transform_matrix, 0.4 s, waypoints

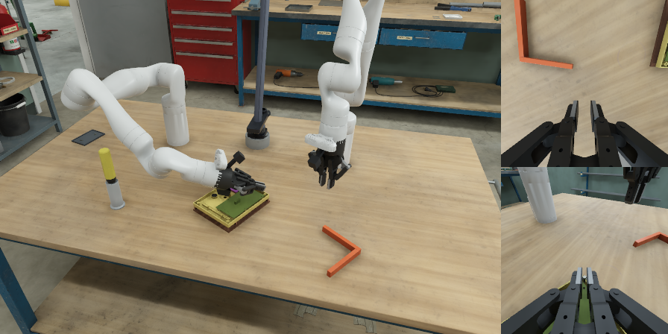R 388 99 79, -42 81 -41, 88 47 2, 6. L 401 312 150, 2 0 -100, -44 -90 -1, 18. Camera 1350 345 812, -80 -22 -55, -26 96 -1
right matrix: -0.213 0.882 -0.421 0.388 0.354 0.472 0.808 0.099 0.911 0.022 -0.413 0.079; gripper: 0.006
left matrix: 0.898 -0.440 0.018 0.401 -0.440 -0.898 0.002 0.312 0.016 -0.010 -1.000 0.150; gripper: 0.018

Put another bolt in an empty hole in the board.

right matrix: -0.213 0.883 -0.419 0.388 0.351 0.470 0.810 0.098 0.912 0.026 -0.409 0.064; gripper: 0.000
left matrix: 0.898 -0.440 0.016 0.401 -0.440 -0.898 -0.002 0.313 0.015 -0.006 -1.000 0.150
